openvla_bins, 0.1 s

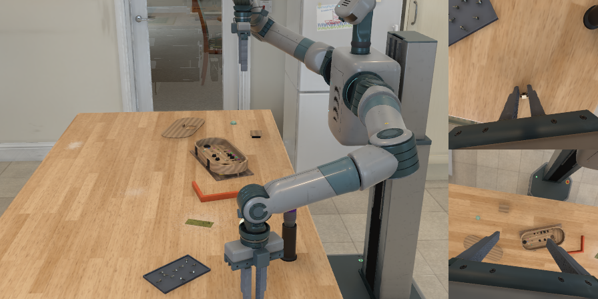R 73 -335 2099, 1 93 36, 3 36 -93, 128. L 68 359 1256, 1 93 36, 91 -16 39, 22. Base. Camera 1562, -1 -93 -36

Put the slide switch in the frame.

128 128 128 128 128 128 255 128 127 127 128 128 128 45 128 128 128
